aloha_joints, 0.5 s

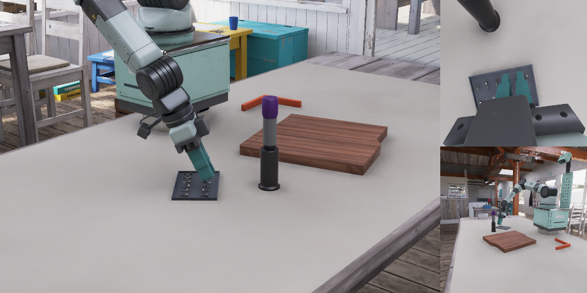R joints 80 71 47 104 -51 26 -48, 399 -309 49, 32 25 -91, 61 -79 0, 13. Camera 1287 -1266 583, -62 70 -34, 75 66 -1
[1.391, 1.236, 0.815, 1.811, -0.888, 0.447, -0.844, 0.14]

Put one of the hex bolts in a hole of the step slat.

[1.434, 1.299, 0.840, 1.792, -0.888, 0.428, -0.905, 0.14]
